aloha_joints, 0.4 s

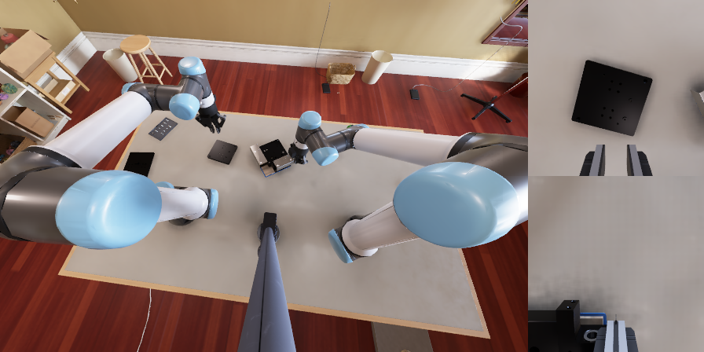R joints 29 5 129 134 90 86, 361 -101 76, 0 0 -100, -84 -55 0, 0. L joints -2 -17 125 106 89 1, 405 295 204, -3 -2 -100, 6 -100 2, 18. Camera -100 7 842, 42 5 -91, 12 -99 0
[-0.036, -0.298, 2.186, 1.855, 1.555, 0.022, 0.21, 0.503, 0.079, 2.253, 2.332, 1.569, 1.494, 0.00]

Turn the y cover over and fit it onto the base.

[-0.040, -0.331, 2.225, 1.900, 1.572, -0.037, 0.21, 0.502, 0.088, 2.262, 2.352, 1.568, 1.493, 0.00]
